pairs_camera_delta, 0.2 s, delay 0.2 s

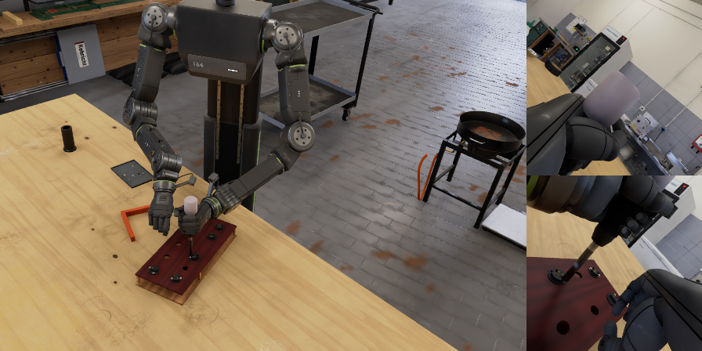R -275 164 1376, -7 94 34, 5 34 -94, 3, tips 15 28 91, 15 51 92, 5 36 62, -8 34 55, -18 33 50. L -242 110 1263, -95 4 -32, -30 -46 83, 0, tips 29 -53 86, 16 -30 59, 5 -29 59, -7 -25 56, -18 -25 53. Base. Camera 1787, 8 -82 -57

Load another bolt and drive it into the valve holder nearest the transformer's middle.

R: position x=+0 y=-1 z=+0 grip=+1 thumb thumb_x=+0 thumb_y=-1 thumb_z=+0 index index_x=+0 index_y=+0 index_z=+0 middle middle_x=+0 middle_y=+0 middle_z=-1 ring ring_x=+0 ring_y=+0 ring_z=+0 little little_x=+0 little_y=+0 little_z=+0 | L: position x=-3 y=+4 z=+3 rotation rx=+0.1 ry=+0.2 rz=-0.3 thumb thumb_x=-1 thumb_y=-2 thumb_z=-1 index index_x=+1 index_y=-10 index_z=-11 middle middle_x=+0 middle_y=-8 middle_z=-10 ring ring_x=-1 ring_y=-10 ring_z=-11 little little_x=+0 little_y=-8 little_z=-16 | base forward=+0 left=+0 turn_left=+0.0
